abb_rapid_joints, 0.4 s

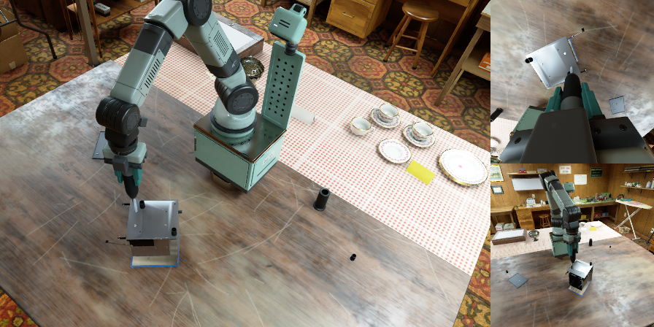R joints 31 23 38 104 -16 59 -16, 448 -41 342, 0 0 -100, 48 -88 0, 35. Camera 862 542 1198, -58 -33 -75, -59 80 10
MoveAbsJ [31.0,23.2,37.6,103.9,-16.2,58.5,-15.6], vmax, fine, tool0;
g_MoveTo 34.8;

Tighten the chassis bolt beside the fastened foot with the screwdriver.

MoveAbsJ [30.8,23.5,37.5,104.2,-16.4,58.0,-15.4], vmax, fine, tool0;
g_MoveTo 0.0;
